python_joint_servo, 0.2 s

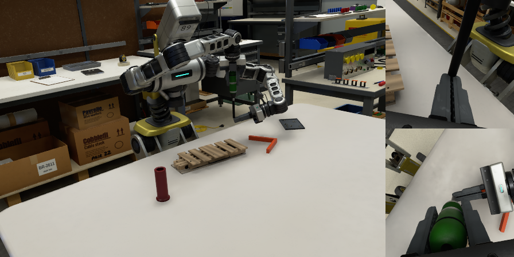R joints 115 -6 -84 85 -55 84 -44, 278 154 1036, -19 18 -97, 68 74 0, 31. L joints 64 61 -87 99 148 -85 73, 289 159 862, -62 -74 -28, -77 64 0, 2. Torso joints 325. Base. Camera 1396 -961 1398, -74 58 -34, 63 77 -7
right.servo_j([1.999, -0.108, -1.463, 1.479, -0.966, 1.471, -0.773])
right.gripper.move(0.031)
left.servo_j([1.115, 1.068, -1.511, 1.734, 2.590, -1.488, 1.282])
left.gripper.move(0.002)
torso.move(0.325)
base.move(0.000, 0.000, 0.000)

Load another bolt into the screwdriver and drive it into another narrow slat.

right.servo_j([2.002, -0.107, -1.464, 1.483, -0.971, 1.470, -0.771])
right.gripper.move(0.021)
left.servo_j([1.115, 1.068, -1.510, 1.735, 2.591, -1.488, 1.282])
left.gripper.move(0.000)
